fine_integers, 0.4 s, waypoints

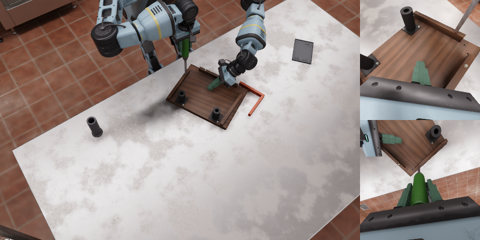R 402 -142 968, -1 0 -100, -10 -100 0, 37. L 543 -93 792, -24 -69 -69, -81 53 -25, 0. Base. Camera 1117 -696 1961, -39 29 -88, 59 81 1
40219,-14199,96797,-31354,1525,150,3703,54338,-9331,79192,10549,-22290,7621,0,0,0,0

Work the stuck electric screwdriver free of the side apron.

40646,-14840,96684,-31276,-3173,174,3583,54187,-9060,77415,10701,-22477,7253,22,6,-2,1
